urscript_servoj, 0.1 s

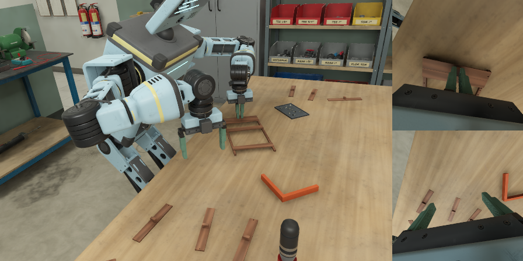R joints 125 69 -84 121 -84 98 -82, 429 -329 173, 0 0 -100, 71 70 0, 110. L joints 106 56 -93 136 73 -85 -159, 354 214 26, 0 0 -100, 86 51 0, 7. Torso joints 351. Base. Camera 800 -1059 674, -42 78 -47, 90 44 -7
servoj([2.1775, 1.2002, -1.4583, 2.1076, -1.4595, 1.7092, -1.4330]) # right
rq_move(0) # right
servoj([1.8496, 0.9833, -1.6183, 2.3746, 1.2767, -1.4867, -2.7763]) # left
rq_move(239) # left
set_torso([0.351])
set_base([0.000, 0.000, 0.0000])

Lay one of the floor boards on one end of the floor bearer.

servoj([1.8442, 0.9844, -1.6225, 2.3734, 1.2680, -1.4826, -2.7771]) # left
rq_move(204) # left
set_base([0.000, 0.000, 0.0001])
